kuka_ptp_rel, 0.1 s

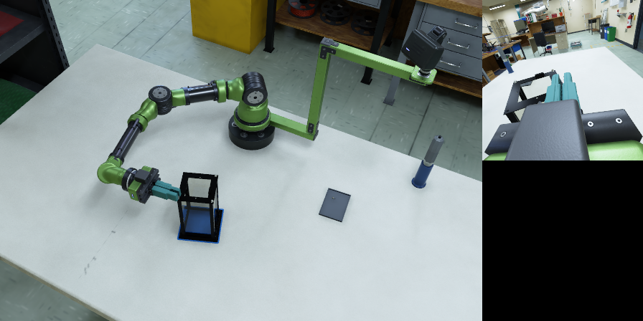R joints 54 87 83 63 -25 105 -128, 493 2 211, -9 100 4, 100 9 0, 6. Camera 1149 536 1326, -58 -29 -76, -46 89 1

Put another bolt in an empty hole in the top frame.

PTP_REL {A1 -0.04, A2 0.04, A3 -0.03, A4 -0.07, A5 -0.04, A6 0.04, A7 -0.05}
GRIP(6.6)
